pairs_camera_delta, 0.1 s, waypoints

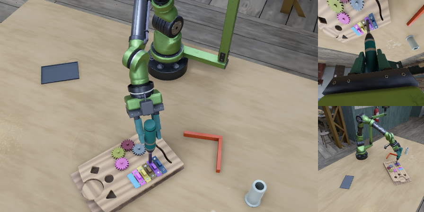R -26 83 959, 15 93 33, 95 -23 20, 37. Camera 993, 0 -63 -78

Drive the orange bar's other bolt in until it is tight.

position x=+0 y=+0 z=+0 rotation rx=+0.0 ry=-5.3 rz=-7.3 grip=-36
